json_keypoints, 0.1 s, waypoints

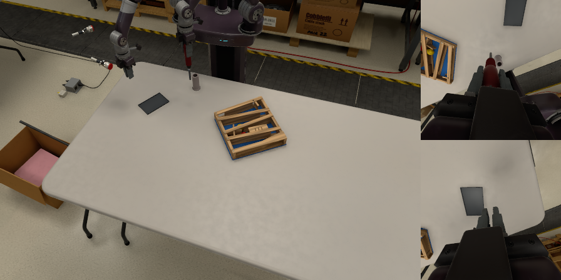R 461 -351 192, 0 0 -100, -37 -93 0, 12. L 351 -58 317, 4 -3 -100, -64 -77 0, 34. Base. Camera 1620 533 1372, -58 -23 -78, -32 95 -4
{"right": {"points": [460.9, -351.4, 311.9, 466.5, -336.1, 192.0, 454.8, -365.7, 191.9]}, "left": {"points": [346.3, -54.8, 437.1, 333.3, -79.0, 317.2, 368.0, -37.6, 317.2]}, "base": [0.0, 0.0, 0.000]}

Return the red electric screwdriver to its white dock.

{"right": {"points": [461.6, -352.1, 312.2, 466.7, -335.9, 192.3, 454.9, -365.4, 192.0]}, "left": {"points": [343.5, -60.0, 439.2, 332.8, -81.1, 319.5, 362.0, -47.4, 319.2]}, "base": [-0.7, -0.9, 0.000]}
